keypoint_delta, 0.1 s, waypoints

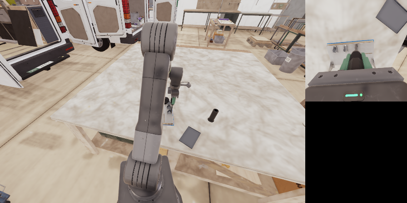R 148 575 625, 1 100 -1, -4 -1 -100, 32. Base. Camera 736, 0 68 73, 100 0 0

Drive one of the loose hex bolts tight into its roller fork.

R502504499495500470497500534 B500500500
